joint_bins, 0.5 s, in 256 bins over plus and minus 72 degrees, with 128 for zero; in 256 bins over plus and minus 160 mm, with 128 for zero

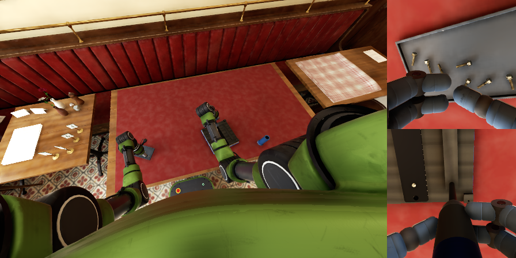R joints -7 5 92 -39 -90 -101, 506 -235 903, 0 1 -100, -26 96 1, 18, tips 0 -17 127, 12 20 130, -12 16 129. L joints 13 3 78 11 -104 28, 451 305 798, 19 17 -97, -73 -63 -25, 3, tips 0 10 130, 12 -9 131, -12 -10 131. Torso joints 752. Base. Camera 90 -12 1738, 44 -10 -89, -23 -97 0

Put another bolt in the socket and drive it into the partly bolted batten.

128 128 128 128 128 128 7 128 128 128 128 128 128 128 128 128 126 136 116 114 121 98 5 128 128 128 128 128 128 128 128 128 128 128 128 128
